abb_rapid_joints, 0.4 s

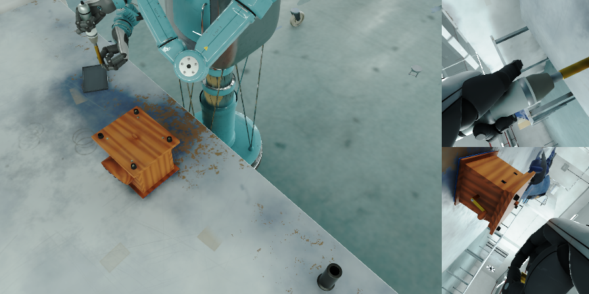R joints 32 41 -66 128 -24 -40 -18, 462 -54 233, 98 -1 -20, 1 100 -1, 0, tips 17 40 106, 19 53 108, 7 44 68. L joints 55 -2 -63 116 -18 -97 -22, 499 -30 378, 81 46 -36, -50 86 -4, 0, tips 66 -95 79, 21 -30 74, 5 -30 60. Torso joints 347. Base. Camera 798 879 1042, -40 -43 -80, -74 67 1
T_ROB_R: MoveAbsJ [32.4,40.9,-66.4,127.8,-23.8,-40.4,-17.6], vmax, fine, tool0;
T_ROB_R: g_MoveTo 0.0;
T_ROB_R: Set_thumb [17.4,40.0,106.2];
T_ROB_R: Set_index [18.9,53.2,107.7];
T_ROB_R: Set_middle [6.8,43.8,67.5];
T_ROB_L: MoveAbsJ [55.2,-1.8,-62.9,115.6,-18.1,-97.0,-22.3], vmax, fine, tool0;
T_ROB_L: g_MoveTo 0.0;
T_ROB_L: Set_thumb [66.2,-95.2,79.0];
T_ROB_L: Set_index [20.8,-30.1,73.7];
T_ROB_L: Set_middle [4.6,-29.5,60.4];
Set_torso [347.4];
Set_base [0.0,0.0,0.0];

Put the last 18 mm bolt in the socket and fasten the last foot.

T_ROB_R: MoveAbsJ [30.8,40.4,-66.2,126.1,-26.1,-38.8,-16.7], vmax, fine, tool0;
T_ROB_R: Set_thumb [17.4,41.1,105.9];
T_ROB_R: Set_index [19.1,51.5,106.3];
T_ROB_R: Set_middle [6.8,43.9,67.7];
T_ROB_L: MoveAbsJ [55.3,-1.9,-62.7,115.7,-17.9,-97.2,-22.3], vmax, fine, tool0;
T_ROB_L: Set_thumb [64.5,-95.8,79.3];
T_ROB_L: Set_index [21.3,-30.0,66.3];
T_ROB_L: Set_middle [5.2,-34.8,56.7];
Set_base [0.0,-0.1,0.0];
